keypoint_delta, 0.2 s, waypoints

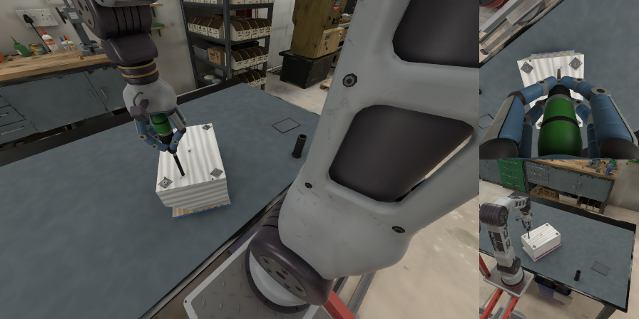R -177 264 321, 1 100 1, -98 1 -19, 4, tips 19 -10 145, 18 10 145, -18 12 145, -18 -11 145. Base. Camera 566, 0 72 70, 100 0 0

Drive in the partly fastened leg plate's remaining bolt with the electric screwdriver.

R502499502496500499504500501t496525485i506464475m506462474r506538473 B500500500
